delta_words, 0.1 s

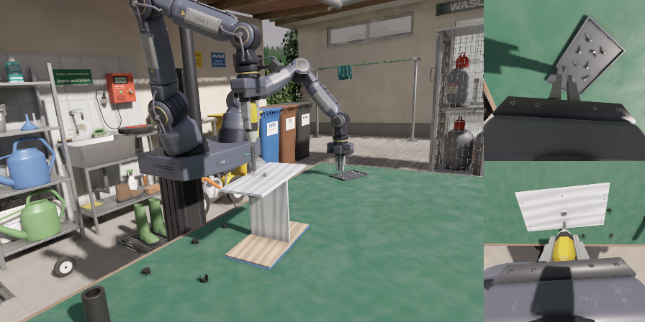R 19 97 858, 0 100 0, -53 0 -85, 33. L 431 397 1420, -2 100 -3, 82 0 -57, 10. Base. Camera 436, -2 23 97, 100 7 0

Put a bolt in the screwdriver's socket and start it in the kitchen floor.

R right 0 close 33 L open 1
